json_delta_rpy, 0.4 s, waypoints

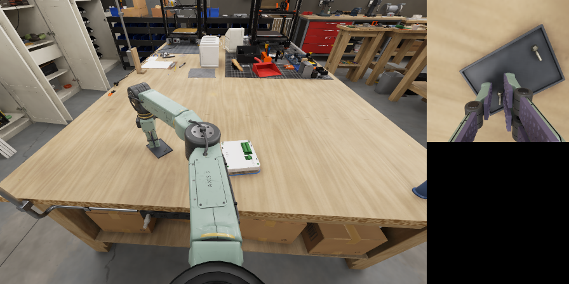R 835 309 26, -1 0 -100, -96 -28 1, 15. Base. Camera 240 4 564, 75 3 -66, 5 -100 0

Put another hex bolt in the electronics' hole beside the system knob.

{"arm": {"position": {"x": 5.9, "y": 2.3, "z": -2.0}, "rotation": {"roll": 0.0, "pitch": -0.4, "yaw": 8.2}}, "base": {"forward": 0.0, "left": 0.4, "turn_left": 0.0}}
